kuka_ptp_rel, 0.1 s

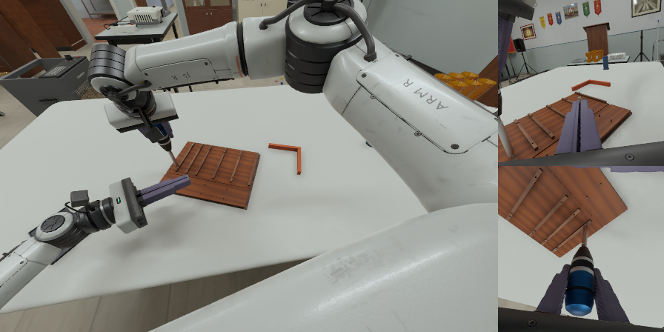R joints 105 -5 -106 67 -99 68 -109, 606 88 163, 51 5 -86, -10 99 0, 37. L joints 25 52 -47 104 137 -35 93, 458 52 104, 26 -96 -13, -96 -27 1, 2. Torso joints 288. Base. Head -20 50. Camera 143 -26 492, 60 -22 -77, -34 -94 0

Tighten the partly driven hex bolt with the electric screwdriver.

R: PTP_REL {A1 0.02, A2 0.11, A3 0.00, A4 0.16, A5 -0.03, A6 0.00, A7 0.06}
R: GRIP(27.4)
L: GRIP(0.0)
